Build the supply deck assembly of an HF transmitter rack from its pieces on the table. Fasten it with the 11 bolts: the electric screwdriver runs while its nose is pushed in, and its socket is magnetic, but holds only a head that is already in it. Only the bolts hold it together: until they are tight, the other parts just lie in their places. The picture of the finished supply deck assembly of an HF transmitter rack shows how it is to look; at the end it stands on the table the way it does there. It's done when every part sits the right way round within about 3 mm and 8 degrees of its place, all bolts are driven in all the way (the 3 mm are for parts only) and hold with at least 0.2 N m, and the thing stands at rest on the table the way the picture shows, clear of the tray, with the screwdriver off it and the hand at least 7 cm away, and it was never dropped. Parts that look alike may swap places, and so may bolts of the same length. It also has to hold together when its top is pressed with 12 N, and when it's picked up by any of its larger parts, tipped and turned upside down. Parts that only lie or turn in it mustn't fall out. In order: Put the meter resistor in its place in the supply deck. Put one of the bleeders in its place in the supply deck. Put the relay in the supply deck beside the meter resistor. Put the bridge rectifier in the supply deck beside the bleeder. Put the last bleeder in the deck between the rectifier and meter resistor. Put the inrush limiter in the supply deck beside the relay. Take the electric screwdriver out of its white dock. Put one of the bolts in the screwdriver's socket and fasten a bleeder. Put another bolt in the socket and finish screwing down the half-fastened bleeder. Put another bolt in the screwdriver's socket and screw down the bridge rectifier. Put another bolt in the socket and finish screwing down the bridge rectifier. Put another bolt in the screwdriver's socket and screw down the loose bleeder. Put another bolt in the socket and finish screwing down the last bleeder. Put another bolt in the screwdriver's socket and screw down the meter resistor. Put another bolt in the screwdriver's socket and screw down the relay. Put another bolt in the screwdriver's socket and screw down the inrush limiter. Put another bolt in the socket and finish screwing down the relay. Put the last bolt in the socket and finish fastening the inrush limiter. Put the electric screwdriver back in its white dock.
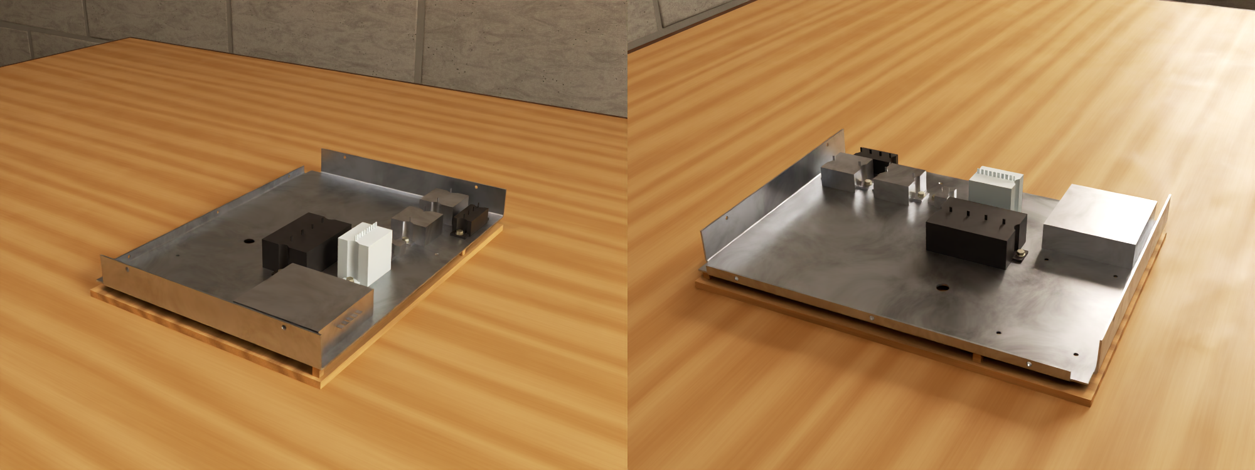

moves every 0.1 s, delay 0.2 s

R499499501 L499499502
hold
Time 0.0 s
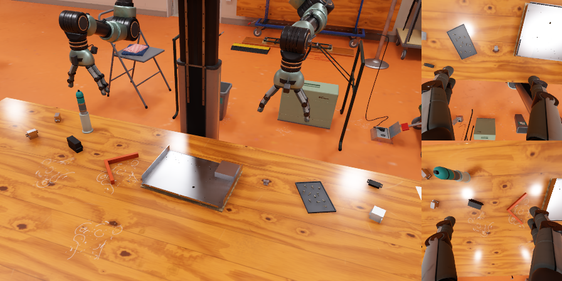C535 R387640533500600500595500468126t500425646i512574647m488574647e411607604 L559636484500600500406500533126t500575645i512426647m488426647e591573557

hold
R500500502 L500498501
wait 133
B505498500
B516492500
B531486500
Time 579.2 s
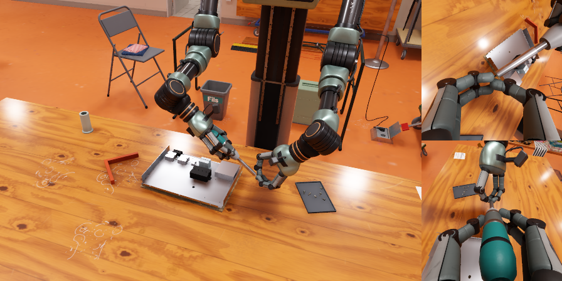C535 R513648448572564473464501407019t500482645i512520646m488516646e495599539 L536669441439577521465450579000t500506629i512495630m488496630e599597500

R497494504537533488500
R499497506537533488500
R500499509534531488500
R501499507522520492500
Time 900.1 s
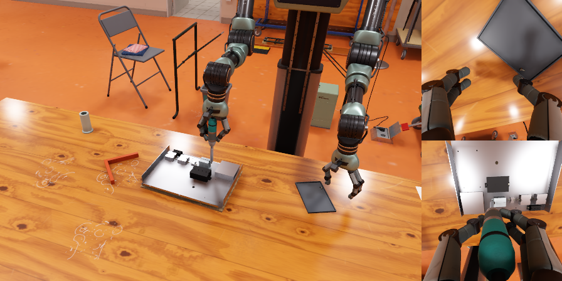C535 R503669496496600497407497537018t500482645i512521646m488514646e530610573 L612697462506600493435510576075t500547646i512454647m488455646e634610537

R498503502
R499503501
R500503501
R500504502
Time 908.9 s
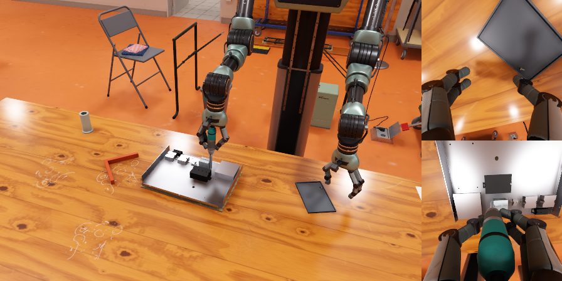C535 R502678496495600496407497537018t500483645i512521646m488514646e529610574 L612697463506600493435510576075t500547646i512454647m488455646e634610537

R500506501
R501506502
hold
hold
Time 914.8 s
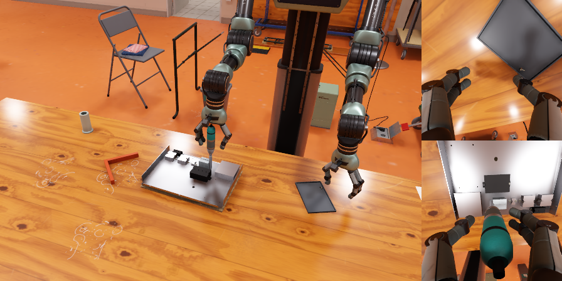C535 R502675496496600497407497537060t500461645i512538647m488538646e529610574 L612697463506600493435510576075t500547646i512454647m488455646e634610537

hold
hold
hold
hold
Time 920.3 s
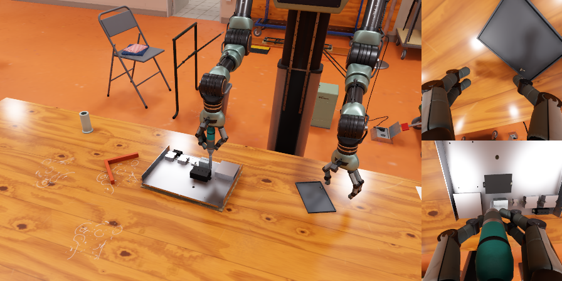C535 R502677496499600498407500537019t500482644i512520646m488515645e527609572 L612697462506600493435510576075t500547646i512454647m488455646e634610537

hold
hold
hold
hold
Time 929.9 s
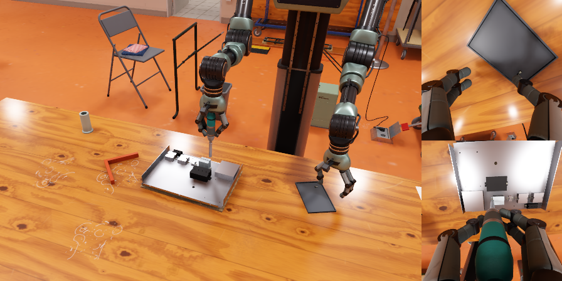C535 R502664496499600498407500537019t500482644i512520646m488515645e528610573 L605698464507600494433509573063t500541641i512462641m488462640e630609536

L486504521503479500500t500492493i500510496m500511496
L486504521503479501500i500510499m500511499
L488504520503480501500t500497500i500513500m500512500
L492505515502485500500t500496500i500512499m500512500
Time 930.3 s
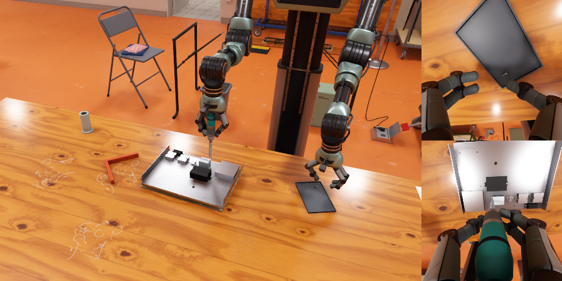C535 R502664496499600498407500537019t500482644i512520646m488515645e528610573 L599700472507600500415506553037t500529629i512475631m488476630e627609538

L495505509501491500500t500492500i500505499m500505500
L498503504t500488500i500505500m500505500
L500500502t500489500i500504500m500503500
Lt500499500i500501500m500501500
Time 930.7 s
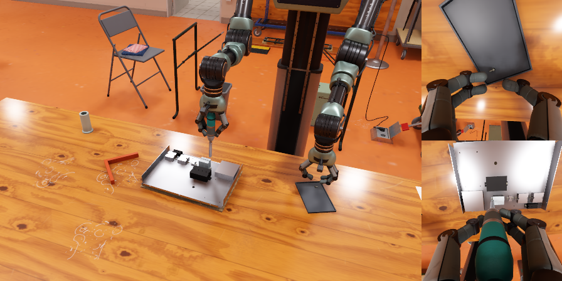C535 R502664496499600498407500537019t500482644i512520646m488515645e528610573 L597702476507600503408505539019t500521629i512485630m488485631e625609539

Lt500498498i500505498m500506498
Lt500493495i500509496m500509496
Lt500488493i500512494m500511494
Lt500491495i500508496m500507496
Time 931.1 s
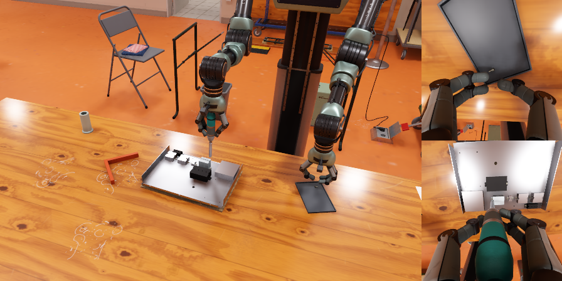C535 R502664496499600498407500537019t500482644i512520646m488515645e528610573 L597702476507600503408505539007t500515628i512491629m488491629e625609539

Lt500503504i500494503m500494503
Rm500485494 Lt500505505i500491505
Lt500504505
hold
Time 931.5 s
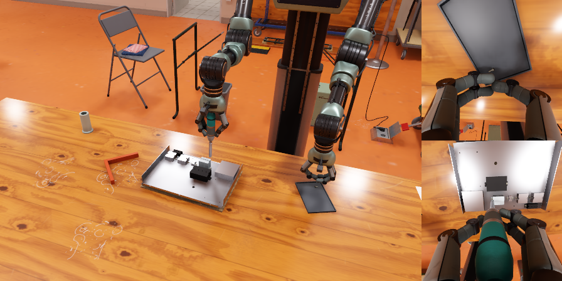C535 R502664496499600498407500537019t500482644i512520646m488515645e528610573 L597702476507600503408505539003t500511627i512492629m488492629e625609539

hold
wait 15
L500503501
L500511500
Rt500523490 L501514500
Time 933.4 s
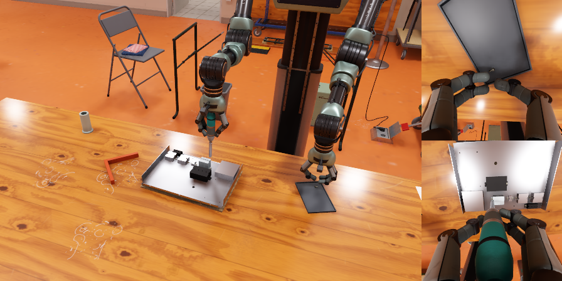C535 R502664496499600498407500537019t500482644i512520646m488515645e528610573 L597702476507600503408505539007t500512629i512488630m488489630e625609539

L501511500
Ri500476489 L501506501
L500501501
L501499502
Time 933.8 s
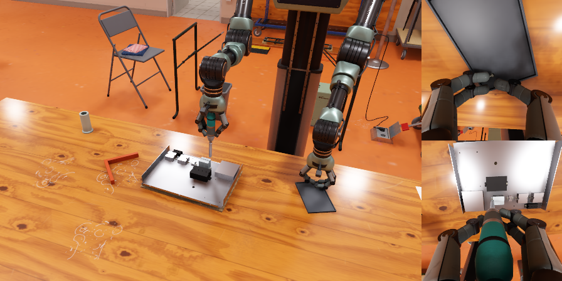C535 R502664496499600498407500537019t500482645i512520646m488515645e528610573 L597708476507600503408505539007t500512629i512488630m488489630e624604532

L501499502
hold
Lt500501501
Lm500499501
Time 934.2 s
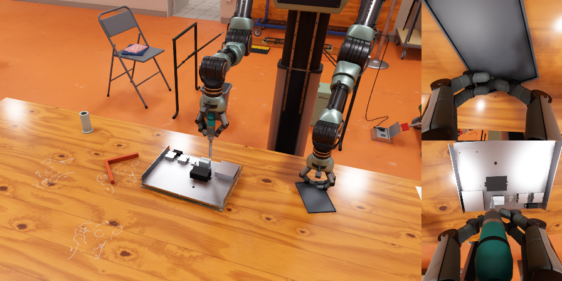C535 R502664496499600498407500537019t500482645i512520646m488515645e528610573 L596708476507600503408505539006t500512629i512488630m488489630e624604532

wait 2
L502499503
hold
Lt500496500i500505500m500504500
Lt500495500
Li500505500m500505500
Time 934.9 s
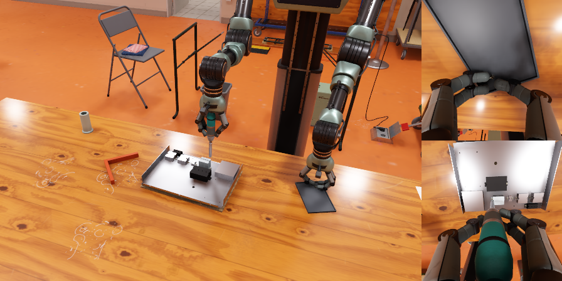C535 R502664496499600498407500537019t500482645i512520646m488515645e528610573 L597708476507600503408505539007t500512629i512489630m488489630e624605533

Lt500496500i500504500m500505500
L501499501t500501500i500500499m500500499
Lt500498499i500502499m500502499
Lt500497498i500503499m500503499
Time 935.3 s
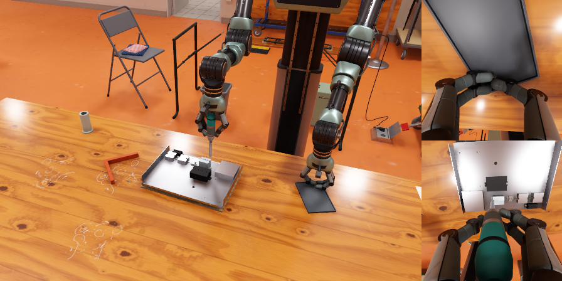C535 R502664496499600498407500537019t500482645i512520646m488515645e528610573 L597708476507600503408505539000t500507629i512494630m488495630e624605533

Lt500496498i500504499m500504499
hold
Lt500499500i500501500m500501500
Li500501500
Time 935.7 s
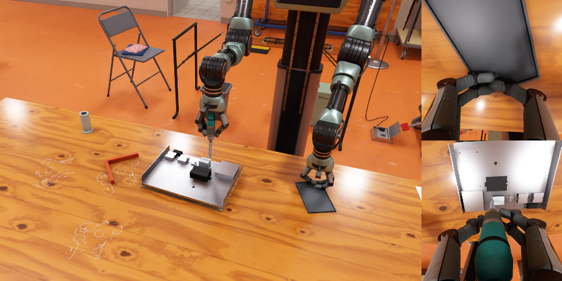C535 R502664496499600498407500537019t500482645i512520646m488515645e528610573 L597708476507600503408505539000t500505628i512496629m488496630e624604532

hold
hold
hold
hold
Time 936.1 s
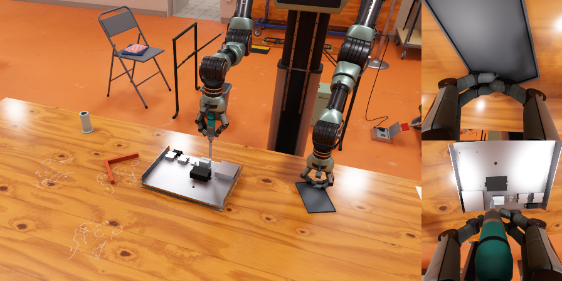C535 R502664496499600498407500537019t500482645i512520646m488515645e528610573 L597708476507600503408505539000t500505628i512496630m488496630e624604532

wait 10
Lt500503501i500497500m500497500
Lt500507501i500493500m500494500
Li500492501m500493501
Lt500506501m500494501
Lt500504501m500495501
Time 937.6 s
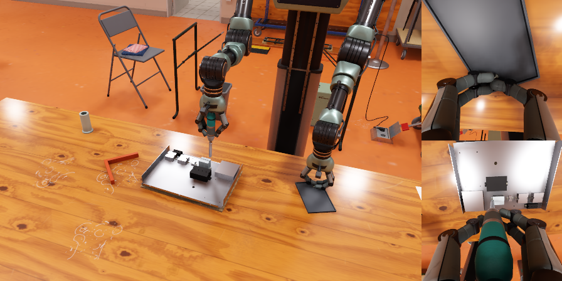C535 R502664496499600498407500537019t500482645i512520646m488515645e528610573 L597708476507600503408505539000t500509629i512493630m488493630e624604533

Lt500503501
Lm500497501
Lt500502501
hold
L501496502
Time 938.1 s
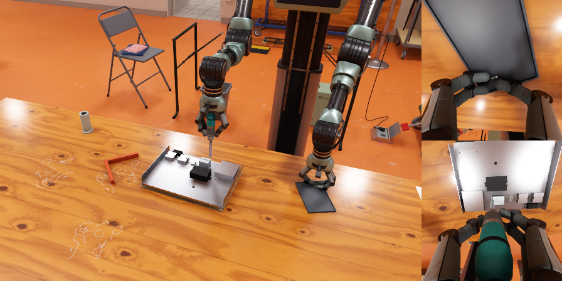C535 R502664496499600498407500537019t500482645i512520646m488515645e528610573 L597708476507600503408505539008t500513629i512488631m488488630e624604532

L501492502t500501501
L501486502t500499500m500500501
L501482501m500501500
L501485502
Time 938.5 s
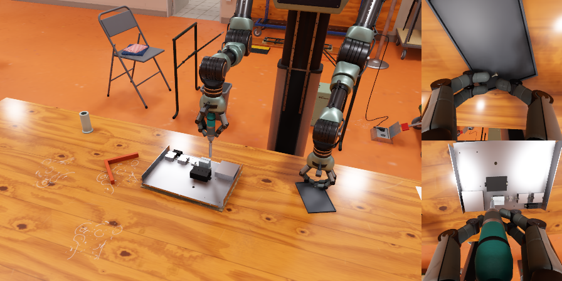C535 R502664496499600498407500537019t500482645i512520646m488515645e528610573 L597705476507600503408505539010t500514630i512488631m488487631e625607536

L500492501t500499500m500501499
hold
hold
L501499501
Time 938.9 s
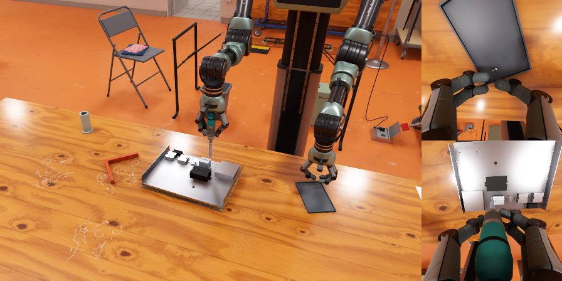C535 R502664496499600498407500537019t500482645i512520646m488515645e528610573 L597702476507600503408505539008t500513630i512488631m488488631e625609539

hold
hold
hold
hold
hold
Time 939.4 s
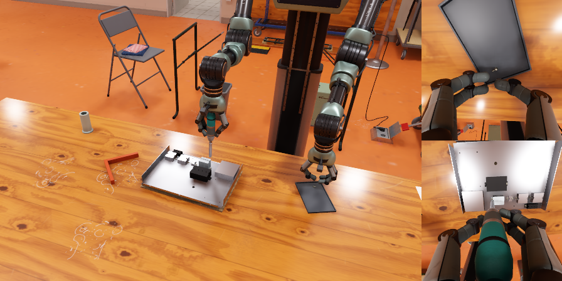C535 R502664496499600498407500537019t500482645i512520646m488515645e528610573 L597702476507600503408505539008t500513630i512488631m488488630e625609539

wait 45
L501502501500503500500
L500506501501507500500
L500509500500509500500
L500510500500510501500
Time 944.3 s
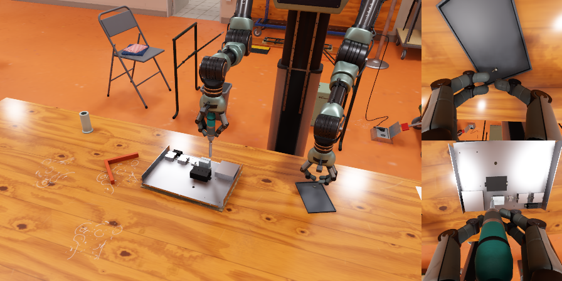C535 R502664496499600498407500537019t500482645i512520646m488515645e528610573 L597703476507600503410505543008t500513630i512488631m488488630e625608537

L500510501500507501500
L500507501500503500500
L501504502
hold
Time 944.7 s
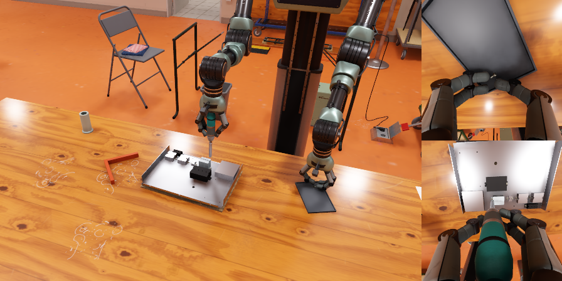C535 R502664496499600498407500537019t500482645i512520646m488515645e528610573 L596708476507600503415504552008t500513630i512488631m488488630e624604532

hold
hold
hold
hold
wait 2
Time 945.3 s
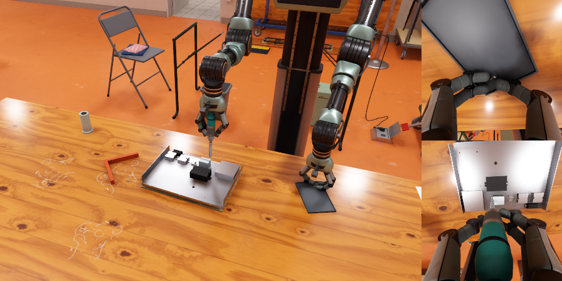C535 R502664496499600498407500537019t500482645i512520646m488515645e528610573 L596708476507600503415504552007t500513629i512488631m488488630e624604532

L501499502
hold
Lt500495500i500505500m500505500
L501498502
Li500505500m500505500
Lt500496500i500505500m500505500
L501499502t500500499i500501499m500501499
Lt500497498i500503498m500502498
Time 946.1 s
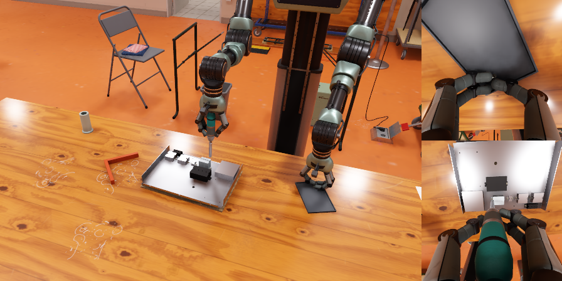C535 R502664496499600498407500537019t500482645i512520646m488515645e528610573 L596708476507600503415504552000t500507629i512494631m488494631e624604532

L501499502t500496497i500504498m500504498
hold
Lt500499500i500502500m500501500
Li500501500
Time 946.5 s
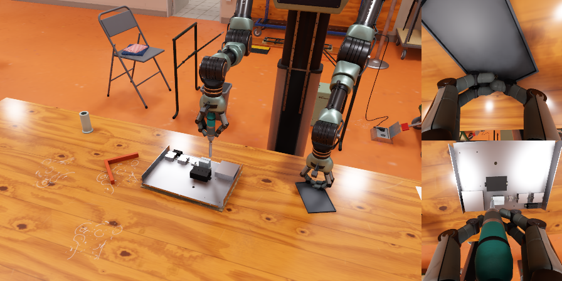C535 R502664496499600498407500537019t500482645i512520646m488515645e528610573 L596708476507600503415505552000t500506628i512496629m488496629e624604532

Lt500498499
Lm500501500
hold
hold
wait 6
